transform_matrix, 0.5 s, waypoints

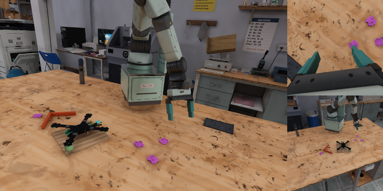R -86 378 871, -4 39 -92, 100 5 -2, 94. Camera 286 953 1220, -29 -88 -37, -96 29 7
matrix: -0.036 0.999 -0.039 -0.086 0.918 0.049 0.393 0.378 0.394 -0.021 -0.919 0.871; gripper: 0.094

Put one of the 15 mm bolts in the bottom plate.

matrix: -0.509 0.826 -0.242 -0.289 0.752 0.564 0.342 0.346 0.419 -0.007 -0.908 0.860
